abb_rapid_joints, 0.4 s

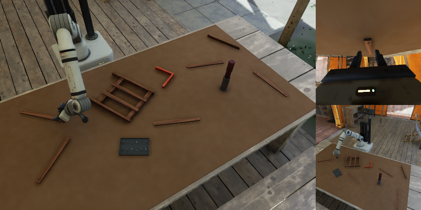R joints 13 45 93 -42 77 -35, 508 -256 808, -54 -54 -64, 71 -71 0, 41. Torso joints 380. Base. Camera 1424 -191 1849, -53 32 -78, 51 86 1
MoveAbsJ [13.4,45.4,93.3,-42.0,77.2,-35.2], vmax, fine, tool0;
g_MoveTo 40.6;
Set_torso [380.0];
Set_base [0.0,0.0,0.0];

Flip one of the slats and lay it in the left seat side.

MoveAbsJ [13.2,46.7,93.2,-42.4,76.3,-34.6], vmax, fine, tool0;
g_MoveTo 32.5;
